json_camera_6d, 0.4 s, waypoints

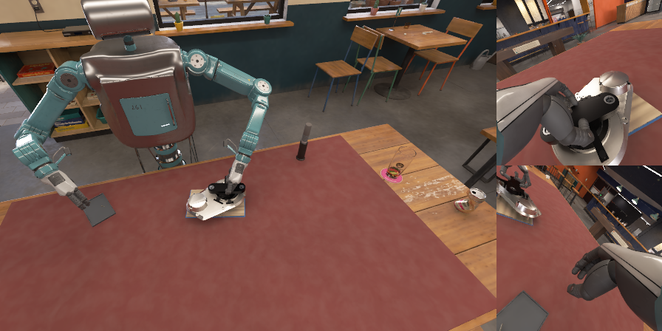R -602 134 838, 12 74 66, 75 37 -55, 20, tips 15 29 125, 24 64 125, 6 65 125. L -95 96 999, -44 64 63, -2 -70 71, 20, tips 17 -23 105, 17 -72 107, 6 -44 69. Base. Camera 850, 1 -70 -71
{"right": {"position": [-0.602, 0.134, 0.838], "rotation": [0.649, -0.562, 0.513, 0.751, 0.366, -0.549], "gripper": 0.020, "thumb": [0.015, 0.029, 0.125], "index": [0.024, 0.064, 0.125], "middle": [0.006, 0.065, 0.125]}, "left": {"position": [-0.095, 0.096, 0.999], "rotation": [-0.898, -0.300, -0.321, -0.019, -0.704, 0.710], "gripper": 0.020, "thumb": [0.017, -0.023, 0.105], "index": [0.017, -0.072, 0.107], "middle": [0.006, -0.044, 0.069]}, "base": [0.000, 0.000, 0.000]}

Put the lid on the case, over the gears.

{"right": {"position": [-0.601, 0.134, 0.838], "rotation": [0.649, -0.562, 0.513, 0.752, 0.367, -0.548], "gripper": 0.021, "thumb": [0.015, 0.029, 0.125], "index": [0.023, 0.064, 0.125], "middle": [0.006, 0.065, 0.125]}, "left": {"position": [-0.095, 0.098, 1.002], "rotation": [-0.898, -0.301, -0.322, -0.018, -0.705, 0.709], "gripper": 0.031, "thumb": [0.015, -0.014, 0.107], "index": [0.016, -0.078, 0.108], "middle": [0.006, -0.043, 0.074]}, "base": [0.000, 0.000, 0.000]}
